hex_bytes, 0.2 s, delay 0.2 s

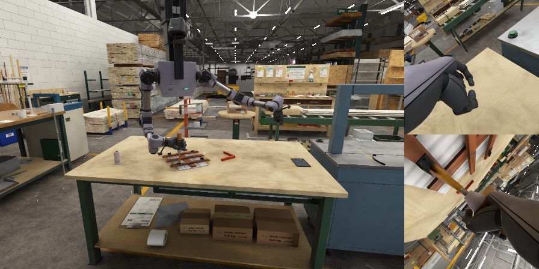R -101 471 1432, 90 5 -42, 40 23 89, 0, tips 35 62 104, 21 37 69, 5 36 69, -11 31 64, -25 29 62. L 641 393 1762, 12 98 -13, -32 -8 -94, 1, tips 16 -35 108, 22 -58 110, 5 -43 74, -11 -40 66, -27 -38 59. Base. Camera 1384, 0 26 97, 100 0 0

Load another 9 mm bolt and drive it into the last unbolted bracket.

7BE89A78D82F71868EFFF800800800800800800800800800800800800800800800800800800800800800FBF800800800800800800800800800800800800800800800800800800
